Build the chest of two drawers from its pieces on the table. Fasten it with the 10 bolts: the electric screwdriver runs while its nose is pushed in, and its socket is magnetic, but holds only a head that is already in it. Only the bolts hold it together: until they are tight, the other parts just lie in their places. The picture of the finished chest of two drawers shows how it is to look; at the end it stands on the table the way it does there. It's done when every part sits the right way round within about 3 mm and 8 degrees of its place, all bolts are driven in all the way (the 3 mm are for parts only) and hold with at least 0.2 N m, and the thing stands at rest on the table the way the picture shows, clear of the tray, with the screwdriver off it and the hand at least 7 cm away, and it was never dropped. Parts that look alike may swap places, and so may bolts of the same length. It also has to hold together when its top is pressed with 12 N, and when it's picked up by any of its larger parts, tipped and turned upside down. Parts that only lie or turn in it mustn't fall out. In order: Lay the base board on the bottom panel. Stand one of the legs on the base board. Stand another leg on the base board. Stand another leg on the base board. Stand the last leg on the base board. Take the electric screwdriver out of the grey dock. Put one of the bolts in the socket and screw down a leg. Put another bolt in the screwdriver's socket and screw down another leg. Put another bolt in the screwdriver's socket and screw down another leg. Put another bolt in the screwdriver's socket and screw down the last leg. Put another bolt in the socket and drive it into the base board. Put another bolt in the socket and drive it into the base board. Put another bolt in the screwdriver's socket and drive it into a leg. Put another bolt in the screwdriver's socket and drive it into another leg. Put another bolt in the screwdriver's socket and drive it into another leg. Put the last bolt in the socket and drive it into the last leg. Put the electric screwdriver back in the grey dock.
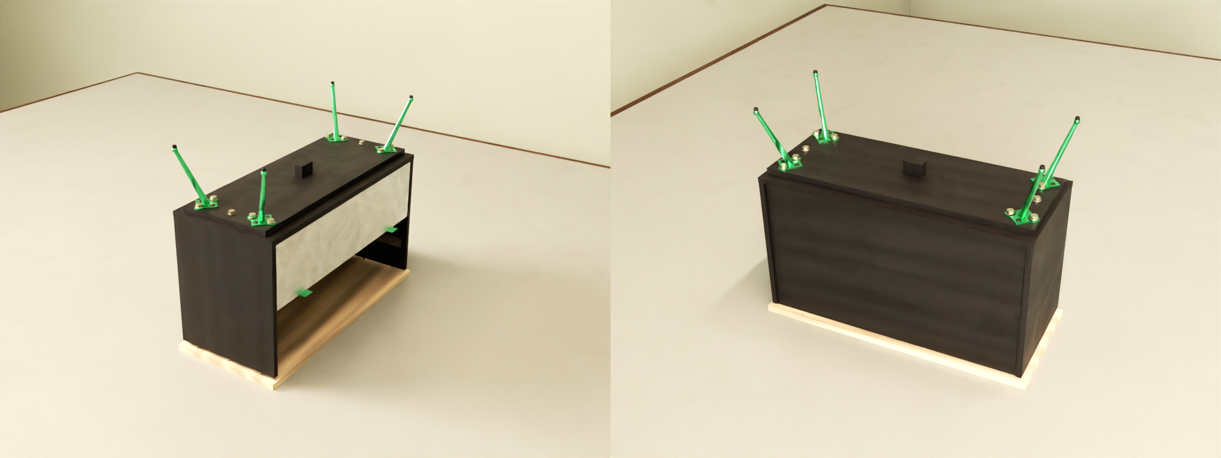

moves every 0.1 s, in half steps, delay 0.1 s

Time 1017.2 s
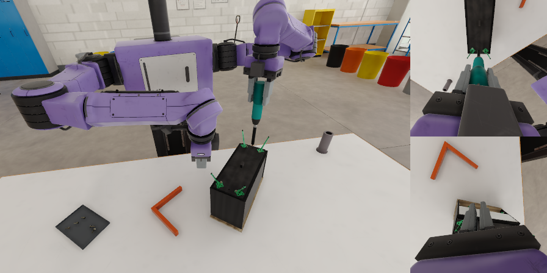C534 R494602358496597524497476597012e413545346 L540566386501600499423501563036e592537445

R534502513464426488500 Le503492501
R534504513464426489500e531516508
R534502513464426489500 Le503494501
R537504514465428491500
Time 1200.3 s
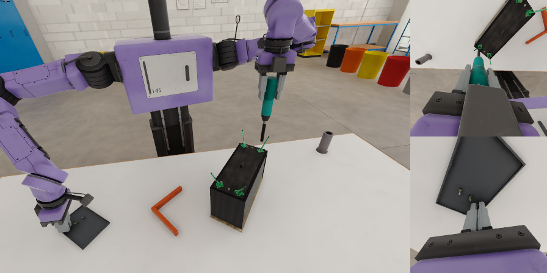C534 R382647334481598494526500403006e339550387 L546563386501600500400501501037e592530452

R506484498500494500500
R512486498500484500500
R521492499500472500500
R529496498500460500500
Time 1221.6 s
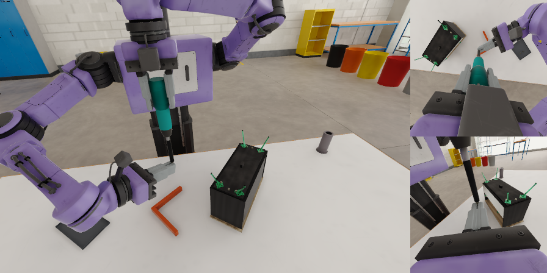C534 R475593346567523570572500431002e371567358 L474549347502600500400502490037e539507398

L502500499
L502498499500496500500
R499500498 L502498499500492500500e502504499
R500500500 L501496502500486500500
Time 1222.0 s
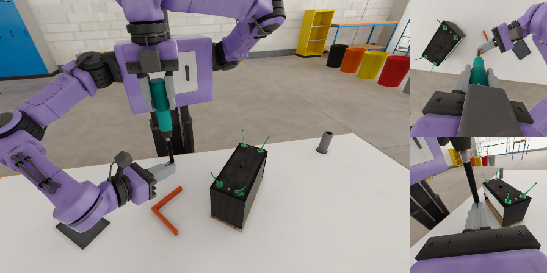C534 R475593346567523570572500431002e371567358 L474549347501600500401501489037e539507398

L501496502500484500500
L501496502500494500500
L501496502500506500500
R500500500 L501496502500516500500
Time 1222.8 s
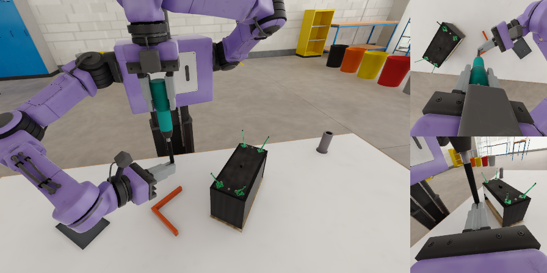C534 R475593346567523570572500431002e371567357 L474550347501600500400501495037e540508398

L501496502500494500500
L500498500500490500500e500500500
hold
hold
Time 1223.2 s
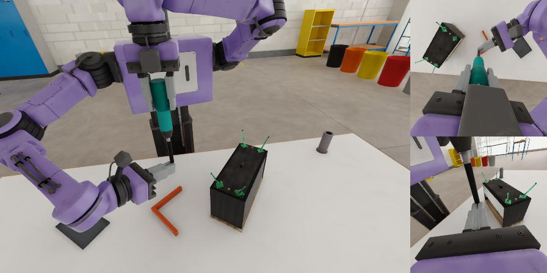C534 R475593347567523570572500431002e371567358 L474550347501600500400501494037e540508398

hold
hold
L501496502
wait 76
R501500502500500500514
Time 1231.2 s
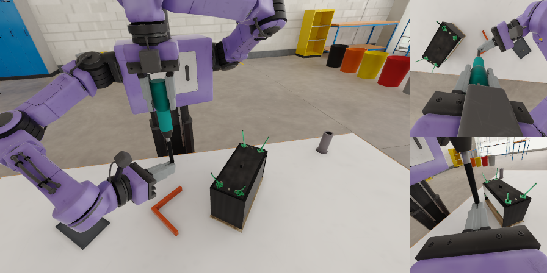C534 R475593347567523570572500431002e371567358 L474550347501600500400501493037e540508397

R501500502500500500510
hold
hold
R492496490
R476492475e496498501
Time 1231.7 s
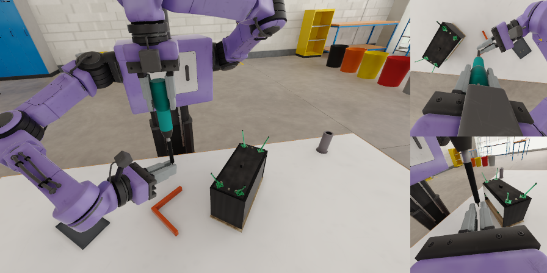C534 R475593347567523570572500431012e371567358 L474549347501600500400501493037e540508397

R471488472490494497500 L511496496
R476486485478482491500 L531496487
R491486510462470484500 L560494476
R504488528450460480500 L587496469498500501500e548518510
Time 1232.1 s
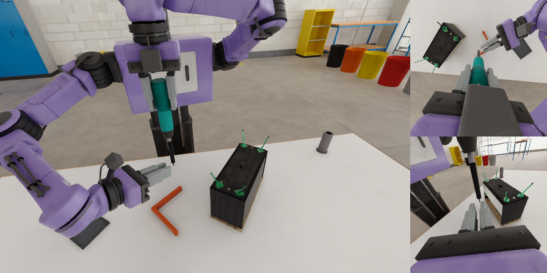C534 R471592343566524571574496433012e371566357 L475549347501600500400501493037e541508398

R512490540444454475500 L610498464
R513492542442450474500e527496486 L624502466
R514496540442450474500 L631502468
R513498536442448474500 L634502471e566524523
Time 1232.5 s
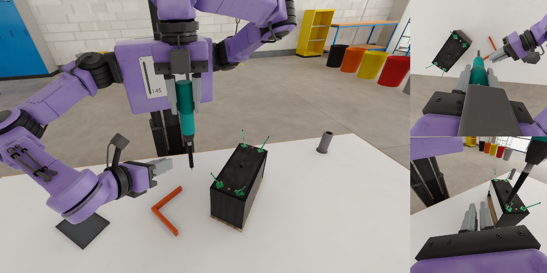C534 R472590348553538576585470456012e374565355 L490549341500600499400500493037e549511400

R512500534444448474500 L635504475
R511502530446444473500 L634508482502500499500
R511504526447444472500e534498488 L615524488e553530523
R512506521449442471500 L583544495
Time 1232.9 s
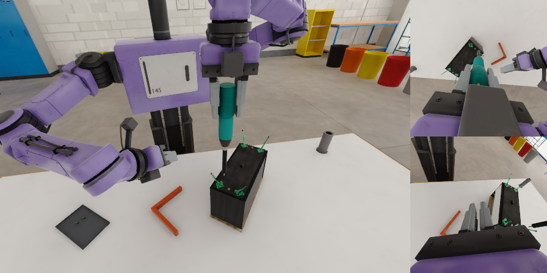C534 R474590354538555574586450493012e379564353 L511550337500600499400500493037e559515403

R511508519452440473500 L549560499
R510510516453438475500e540502488 L522564503
R510510511453438476500 L507552502
R513510508455436476500
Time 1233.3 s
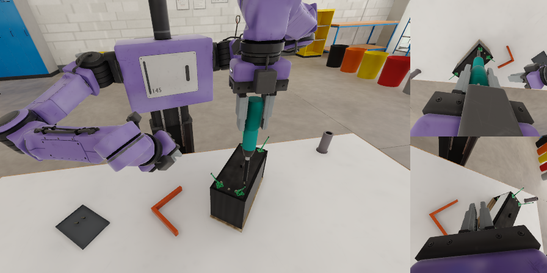C534 R476592357525570567573441534012e385564351 L522558336500600500400500493037e566520406

R516510503456436478500e544504493 L501514502
R515512501458434477500 L501502502
R517512500458432479500
R519512500459432481500e543508495
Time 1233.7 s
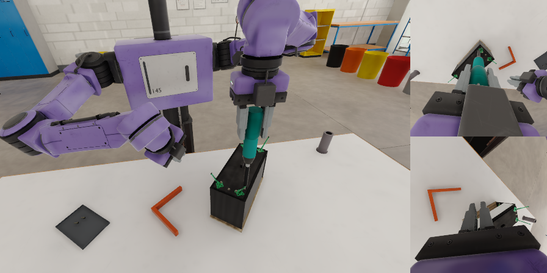C534 R478594358513582555548446569012e391564349 L523563336501600500400501493037e567522406

R522512496460432483500
R523512494460430483500
R524512491460430484500e545514501
R526512491461430486500
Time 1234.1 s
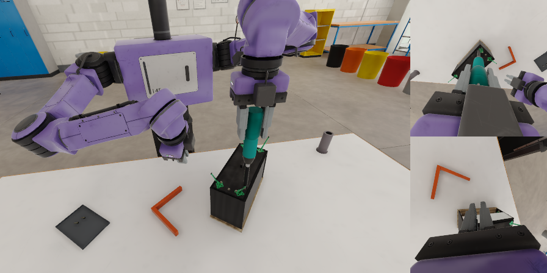C534 R481596358504592540512460591012e398565349 L523563336501600500400501493037e567523406

R528512490462430488500
R532512488462430490500
R534510488461428491500
R536510489461428493500e537502504
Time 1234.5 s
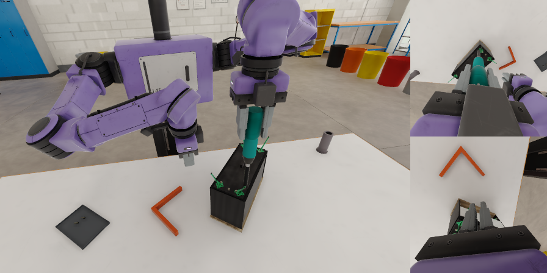C534 R485598356500598520474480594012e405567349 L523563336501600500400501493037e567523406

R538510488460428495500
R542508487461428497500e536502504
R545508488459430498500e536500504
R547508489460430500500
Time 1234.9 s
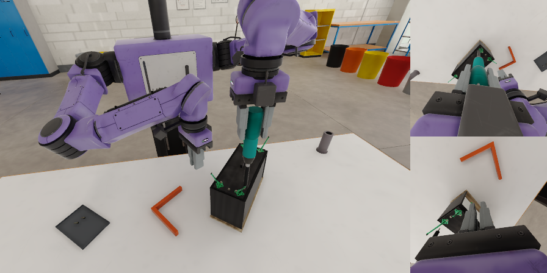C534 R491600353499600499439500579012e411568350 L523563336501600500400501493037e567522406

R547508489458430502500
R550506491457430505500
R553506494455430505503e538540523
R556506497454432508500
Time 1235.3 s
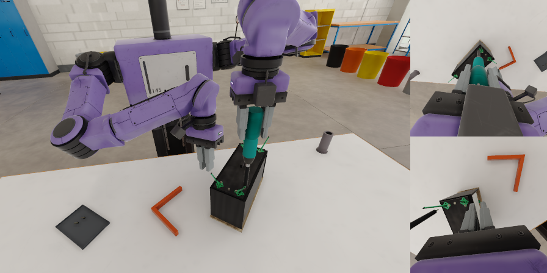C534 R499602351504597475411515544012e418571352 L523563336501600500400501493037e567522406

R558506501454434508494e535542528
R556506503453434511500
R558506507451436511500
R557506509450438514500e526510514
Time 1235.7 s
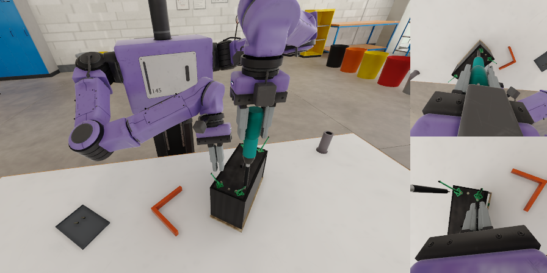C534 R507603350511590457402517510007e423576355 L523562336501600500400501493037e567522406

R557506511450440514492
R552506509453446512500
R545512507461456510500
R532522501473468508500e506492498
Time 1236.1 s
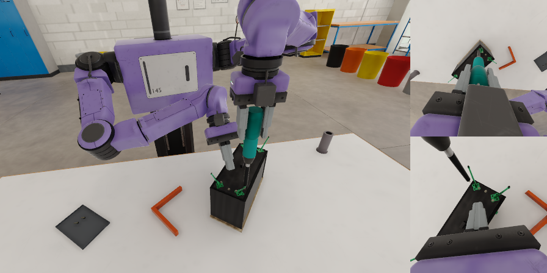C534 R517604352523575438404505471000e428575356 L523563336501600500400501493037e567522406

R522528496484480504500
R512532493
R506526494
hold
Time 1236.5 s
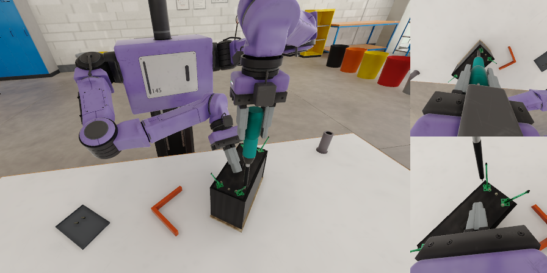C534 R521607351528570435408500460000e428575356 L523563336501600500400501493037e567522406

R499508498
hold
hold
hold
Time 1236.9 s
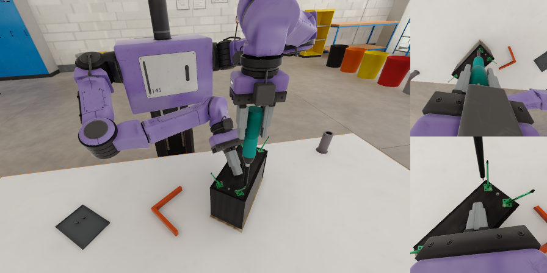C534 R521608351529570434408500460000e428574356 L523562336501600500400501493037e567522406

hold
hold
hold
hold
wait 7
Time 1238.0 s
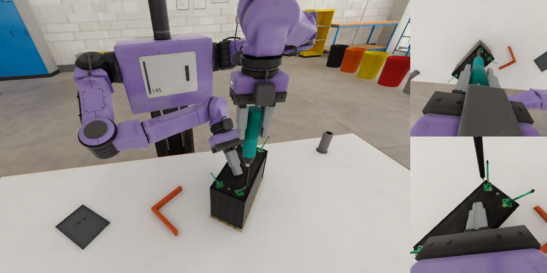C534 R521608351529569434408500460000e428574356 L523562336501600500400501493037e567523406

hold
hold
hold
hold
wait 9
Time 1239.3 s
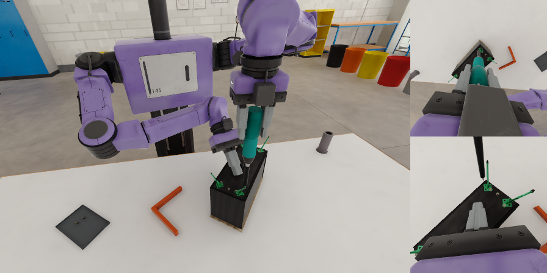C534 R521608351529569434408500460000e428574356 L523562336501600500400501493037e567522406

hold
hold
hold
hold
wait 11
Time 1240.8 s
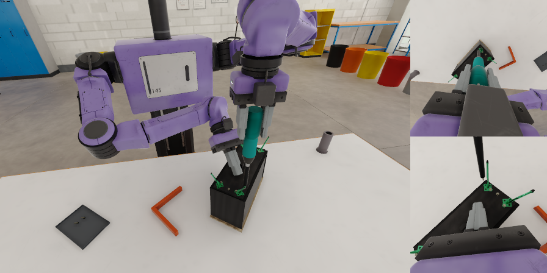C534 R521608351529569434408500460000e428574356 L523562336501600500400501493037e567522406

hold
hold
hold
hold
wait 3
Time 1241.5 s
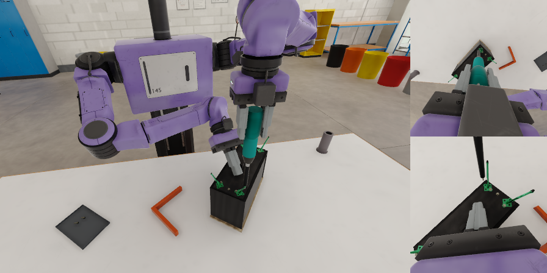C534 R521608351529569434408500460000e428574356 L523562336501600500400501493037e567522406

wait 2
L497504499
L496518499e501514496
L493528498
L494528500
L497520499
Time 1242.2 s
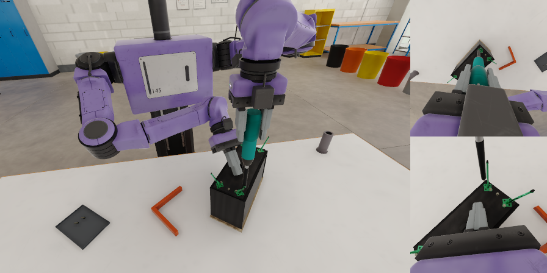C534 R521608351529569434408500460000e428575356 L522565336501600500400501493037e567524405

L499510498
hold
L500502500
L499500503
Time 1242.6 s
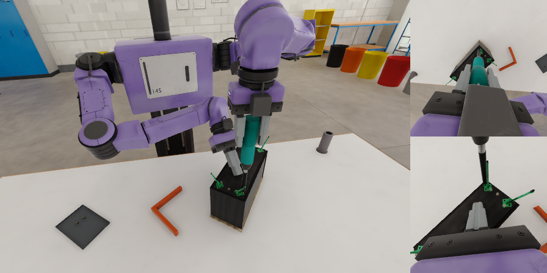C534 R521608351529569434408500460000e428575356 L522567336501600500400501493037e567525405

L497500503
hold
L499500498
L503500497
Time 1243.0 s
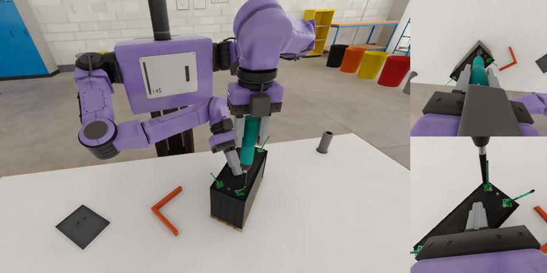C534 R521608351529569434408500460000e428575356 L521568336501600499400501493037e567525405

L502500499
L503498501
L501498502
hold
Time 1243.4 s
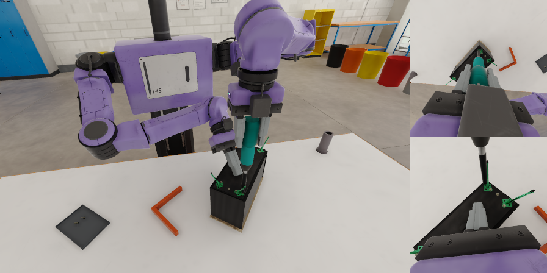C534 R521608351529569434408500460000e428575356 L522568336501600500400501493037e568526405

hold
L500500500
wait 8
L500502500
L499506498
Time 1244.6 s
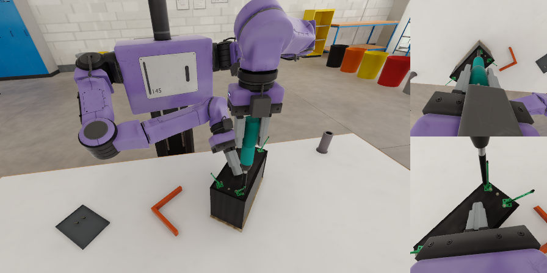C534 R521608351529569434408500460000e428575356 L522568336501600499400501493037e568526405

L499512498
L499514498
L500514500
L500514500
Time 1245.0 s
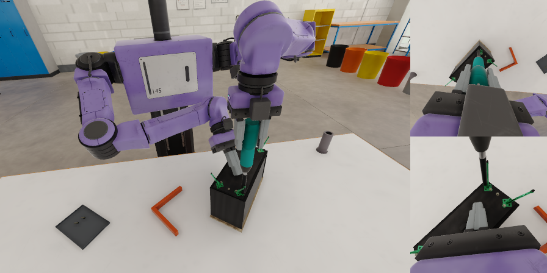C534 R521608351529569434408500460000e428575356 L522570336501600500400501493037e568526405

L500516500e504514499
L501516497
hold
L501514497
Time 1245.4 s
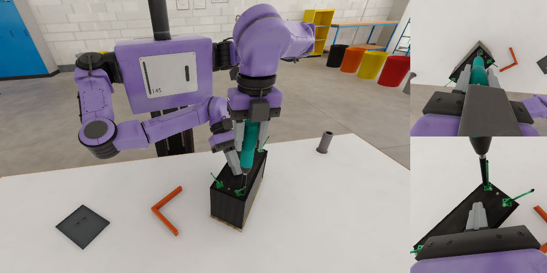C534 R521608351529569434408500460000e428575356 L522570336501600499400501493037e568527405

hold
hold
hold
hold
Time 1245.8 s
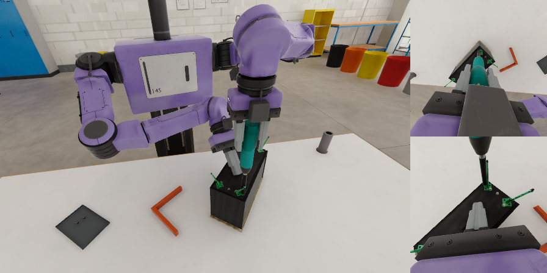C534 R521608351529569434408500460000e428575356 L522571336501600499400501493037e568527405

L502514499
hold
hold
L501514497502500499500
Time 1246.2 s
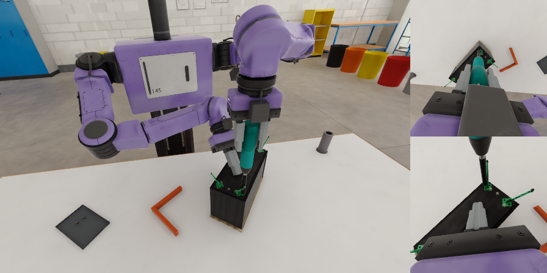C534 R521608351529569434408500460000e428575356 L522571336501600499400501493037e568528405

hold
hold
hold
hold
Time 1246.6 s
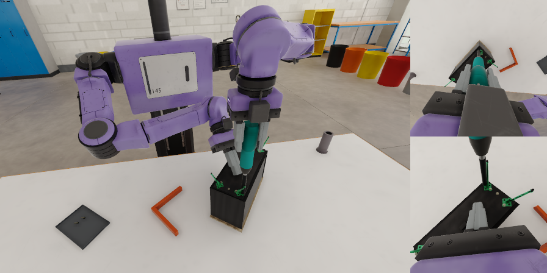C534 R521608351529569434408500460000e428575356 L522571336501600499400501493037e568528405

hold
hold
hold
hold
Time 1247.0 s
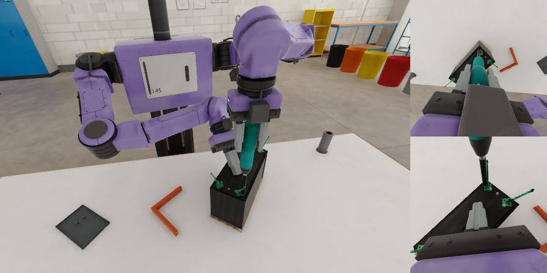C534 R521608351529569434408500460000e428575356 L522571336501600499400501493037e568528405

L500512500
hold
L500514500
hold
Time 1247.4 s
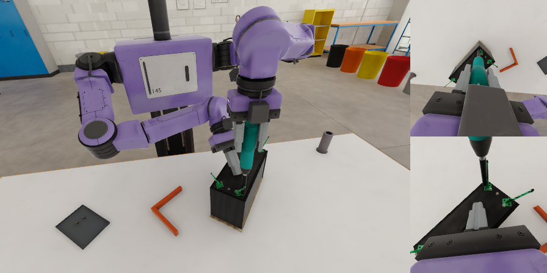C534 R521608351529569434408500460000e428575356 L521571336501600499400501493037e568528405

hold
L501514497
hold
hold
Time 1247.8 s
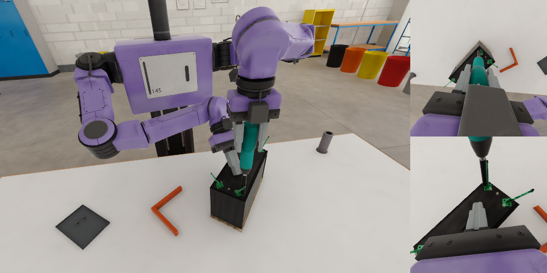C534 R521608351529569434408500460000e428575356 L521571336501600499400501493037e568528405

hold
hold
hold
hold
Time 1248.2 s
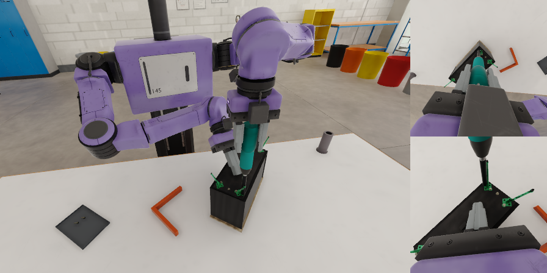C534 R521608351529569434408500460000e428575356 L521571336501600499400501493037e568528405

hold
hold
hold
hold
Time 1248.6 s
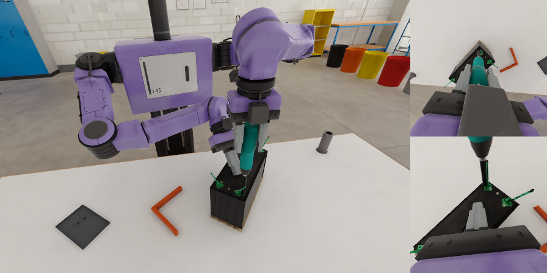C534 R521608351529569434408500460000e428575356 L521572336501600499400501493037e568528405

hold
L500508500
L500498500
L500484500
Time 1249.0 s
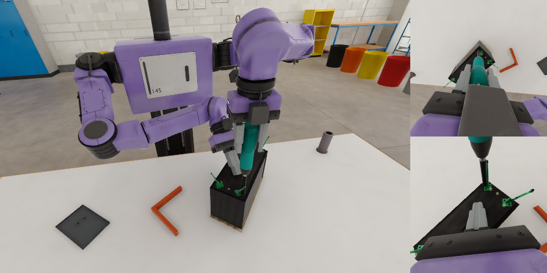C534 R521608351529569434408500460000e428575356 L521572336501600499400501492037e568528405

L500472500
L501464502
L503452503e496480501
L506452504
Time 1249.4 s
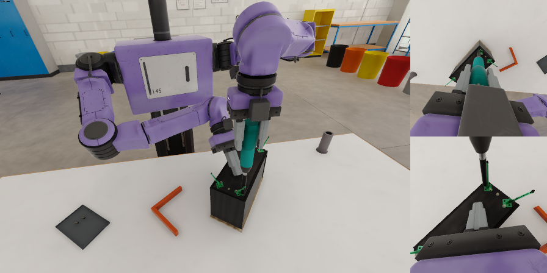C534 R521608350529570434408500460000e428575356 L522569336501600500400501493037e567526405

L505464502
hold
L502490499
hold
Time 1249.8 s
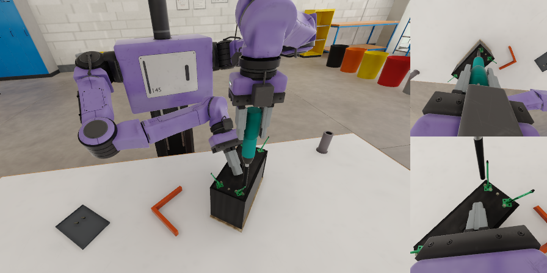C534 R521608351529570434408500460000e427574356 L522563337501600500400501493037e567523406

hold
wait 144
R500504500
R500486500e503502501
R497462499
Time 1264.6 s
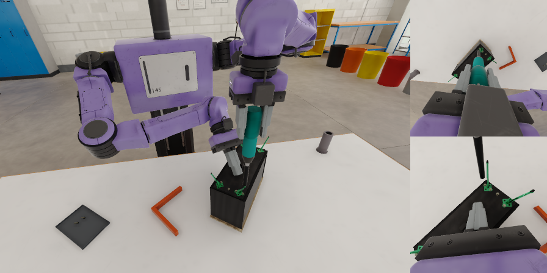C534 R521608351529570434408500460000e427574356 L522562337501600500400501493037e567523406

R481440488506514494500e494498496
R457426475514530484500
R435422462522548477500e467506491
R420420450526558472500
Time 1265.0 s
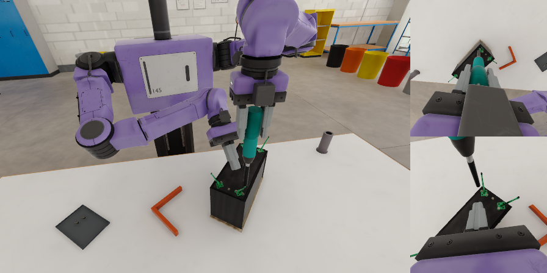C534 R518600349526571435406505468000e427574355 L523563337501600500400501493037e567523406

R414420444529566468500
R411422441528568466500e449460471
R409426443526570467500e438418458 L500498500
R407434448525572468500e425386452
